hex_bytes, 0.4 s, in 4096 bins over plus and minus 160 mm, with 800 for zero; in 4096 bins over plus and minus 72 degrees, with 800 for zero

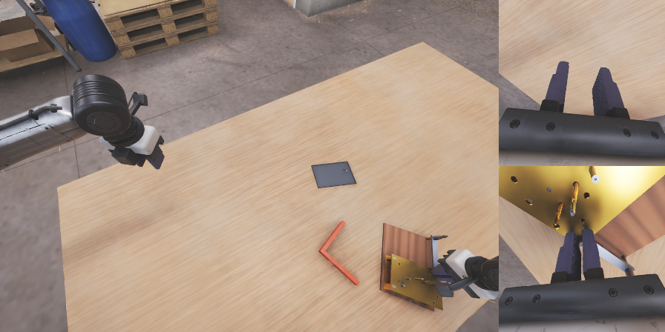R 543 624 -8, 0 100 0, -51 0 86, 7. L -240 408 235, -1 100 0, 99 1 -16, 32. Base. Head 2 62. Camera 682, 0 88 47, 100 0 0

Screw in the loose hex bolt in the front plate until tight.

7FE7FF7FB803801D8BF1E800800800800800800A85800800800800800
